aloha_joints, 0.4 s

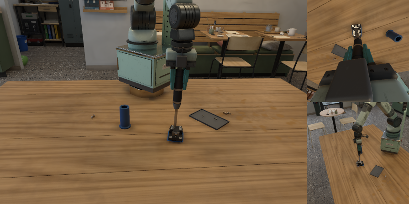R joints -49 34 11 106 -9 41 28, 259 366 215, 0 0 -100, 59 -81 0, 31. Camera 868 742 508, -70 -55 -45, -63 77 3
[-0.850, 0.602, 0.187, 1.846, -0.160, 0.710, 0.494, 0.33]

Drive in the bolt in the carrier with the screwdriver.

[-0.850, 0.605, 0.186, 1.846, -0.161, 0.707, 0.495, 0.00]
